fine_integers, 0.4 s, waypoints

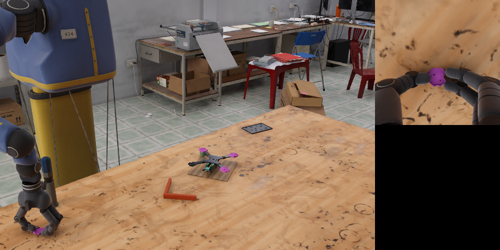R 642 -463 2, -1 1 -100, 76 65 0, 28, tips 0 -26 158, 15 25 160, -15 24 159. Base. Camera 1878 -831 893, -71 60 -38, 65 76 0
64196,-46268,230,-13068,-28442,-27,2796,0,-2570,15814,1517,2519,15963,-1517,2433,15925,0,0,0

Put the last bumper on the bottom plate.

64265,-46260,764,-13070,-28441,-22,1336,0,-2280,15732,1517,2240,15895,-1517,2271,15884,1,-11,-1
